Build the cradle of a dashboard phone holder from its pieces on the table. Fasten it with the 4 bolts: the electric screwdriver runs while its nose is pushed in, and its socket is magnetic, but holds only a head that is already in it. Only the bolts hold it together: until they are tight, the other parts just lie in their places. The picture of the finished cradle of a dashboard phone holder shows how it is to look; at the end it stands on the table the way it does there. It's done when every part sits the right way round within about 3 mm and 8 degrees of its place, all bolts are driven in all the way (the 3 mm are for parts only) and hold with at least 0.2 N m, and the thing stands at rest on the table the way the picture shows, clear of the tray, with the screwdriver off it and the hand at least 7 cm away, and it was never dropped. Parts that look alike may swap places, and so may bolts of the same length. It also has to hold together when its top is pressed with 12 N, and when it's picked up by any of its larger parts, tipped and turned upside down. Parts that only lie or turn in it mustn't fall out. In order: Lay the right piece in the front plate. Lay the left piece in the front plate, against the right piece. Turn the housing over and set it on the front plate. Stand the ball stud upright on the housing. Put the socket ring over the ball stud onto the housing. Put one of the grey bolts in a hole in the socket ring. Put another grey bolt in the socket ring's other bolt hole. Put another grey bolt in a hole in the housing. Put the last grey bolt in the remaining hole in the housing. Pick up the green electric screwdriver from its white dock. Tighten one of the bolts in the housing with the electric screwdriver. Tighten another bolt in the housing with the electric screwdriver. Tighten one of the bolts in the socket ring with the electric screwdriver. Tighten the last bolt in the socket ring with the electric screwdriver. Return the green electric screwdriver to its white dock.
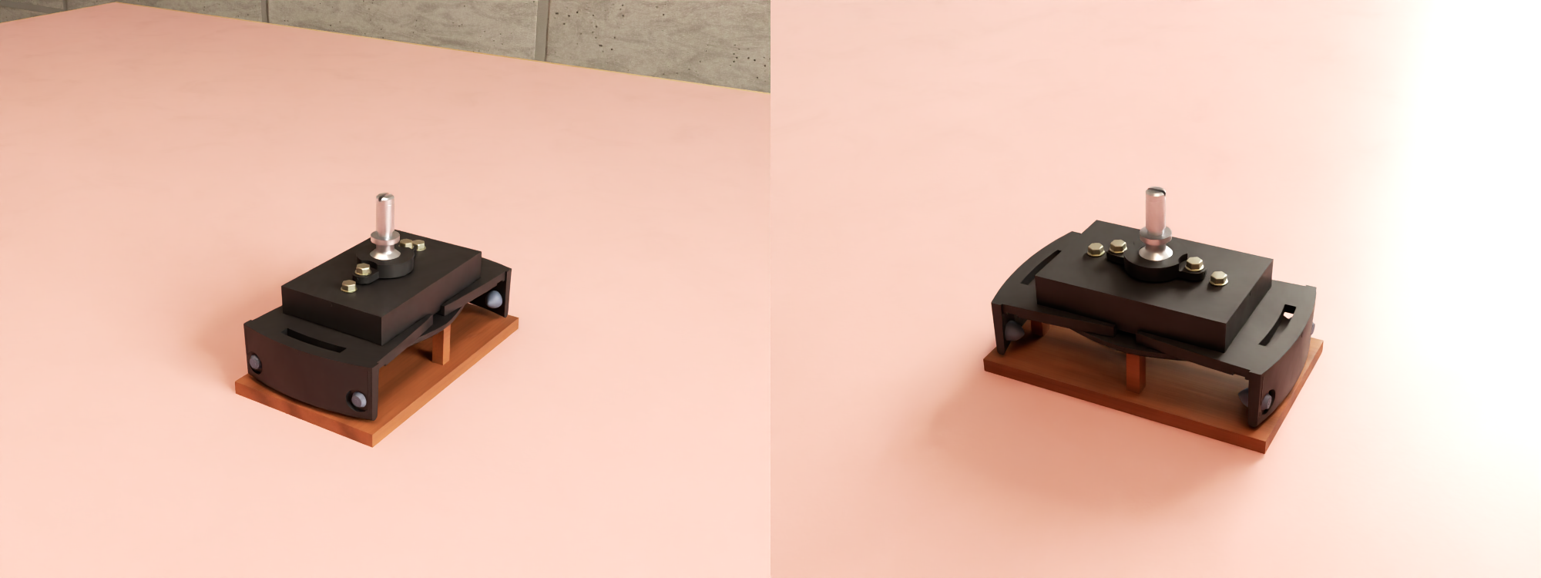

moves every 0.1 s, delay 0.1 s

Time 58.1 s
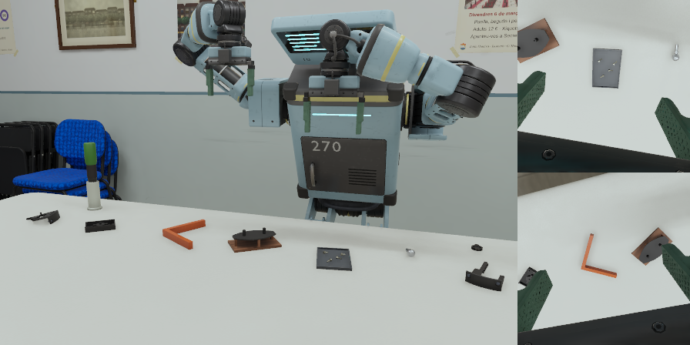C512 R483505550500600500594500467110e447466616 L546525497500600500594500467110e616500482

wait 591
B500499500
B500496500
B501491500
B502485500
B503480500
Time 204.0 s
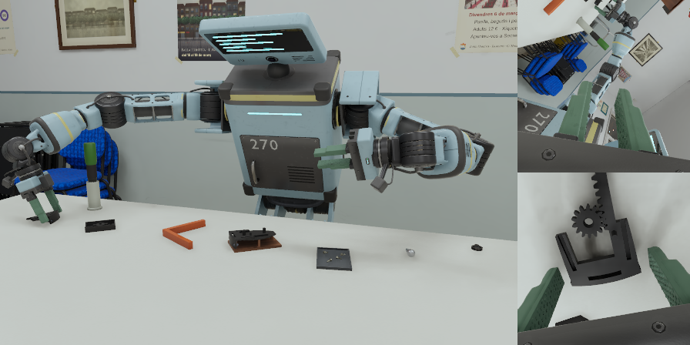C512 R348595551535594501496500600085e381517600 L535539486410516540467415459025e640541518

hold
hold
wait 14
R500500499500500501465
hold
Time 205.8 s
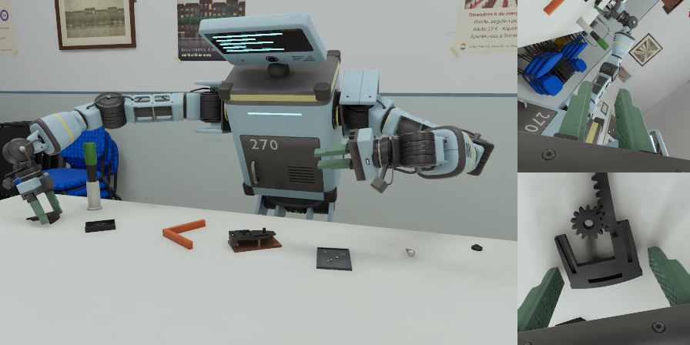C512 R348595551535594501496500600085e381517600 L535539486410516540467415459025e640541518

hold
hold
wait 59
R500499501
R500495501
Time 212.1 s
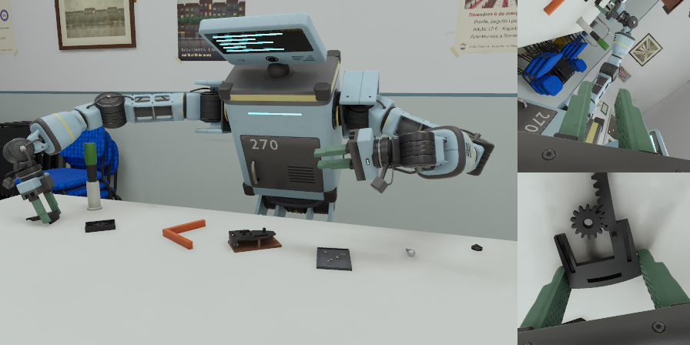C512 R348595550535594501496500600065e381517601 L535539486410516540467415459025e640541518

R500489500
R501483500
R505479499
R511477497
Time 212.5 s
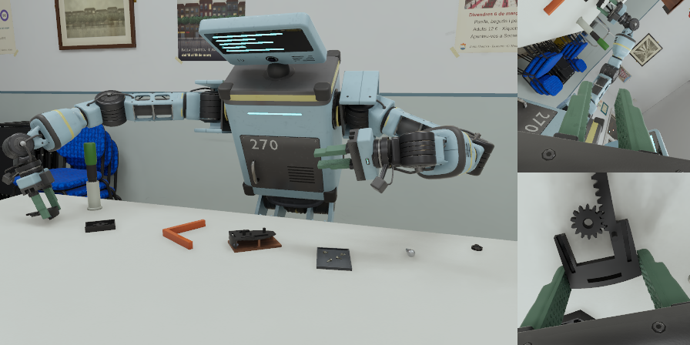C512 R349589551534594501496500600065e381514604 L535539486410516540467415459025e640541518

R521480494500499500500
R534485490500498501500
R544489487500498501500
R550490486500498501500
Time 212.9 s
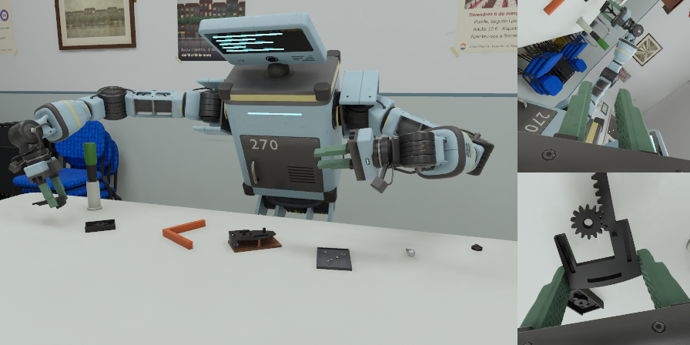C512 R360581547533594502494500600065e380511611 L535539486410516540467415459025e640541518

R552491486499498501500
R554491485499498501500e500494504
R554491486500498501500
R554491487500497502500
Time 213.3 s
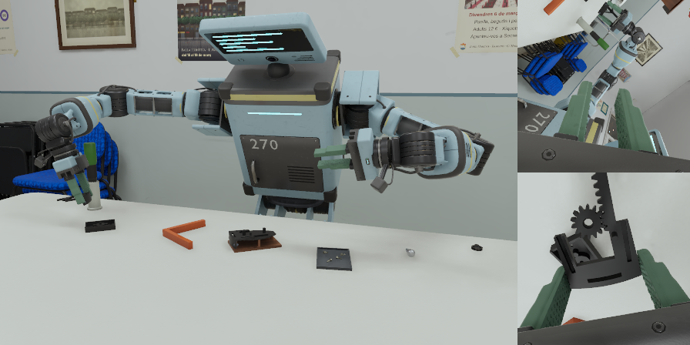C512 R384577541530595502491501600065e380509613 L535539486410516540467415459025e640540518

R553492488
R553491485499498501500e502490483
R554491483499497501500
R553491483499498502500
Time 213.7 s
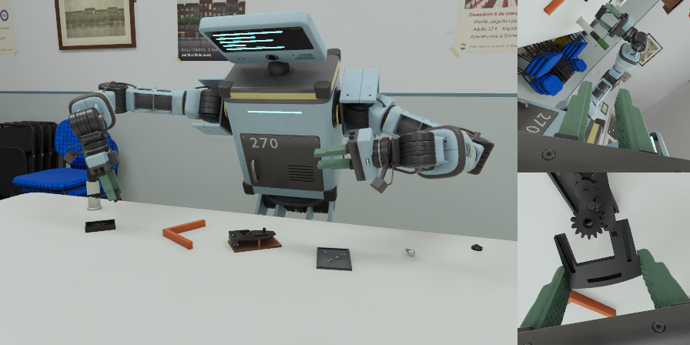C512 R407573534527596503487501599065e381505606 L535539486410516540467415459025e640540518

R553493485500498502500e507487469
R553496485500497501500
R553499486500498501500
R553503486499498502500e515489460
